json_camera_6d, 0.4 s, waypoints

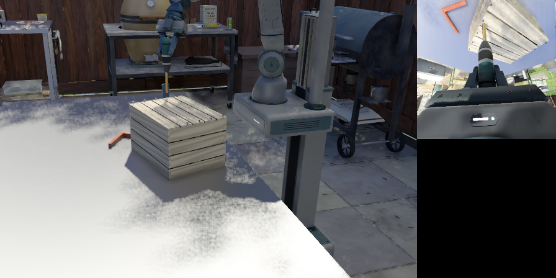R -163 -333 1580, -23 95 -19, 93 16 -34, 34. Base. Camera 662, 2 -93 -37
{"arm": {"position": [-0.163, -0.333, 1.580], "rotation": [0.291, 0.254, 0.922, 0.928, 0.158, -0.336], "gripper": 0.034}, "base": [0.000, 0.000, 0.000]}

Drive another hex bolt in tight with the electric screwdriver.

{"arm": {"position": [-0.166, -0.333, 1.578], "rotation": [0.290, 0.255, 0.922, 0.928, 0.159, -0.336], "gripper": 0.000}, "base": [0.000, 0.000, 0.000]}
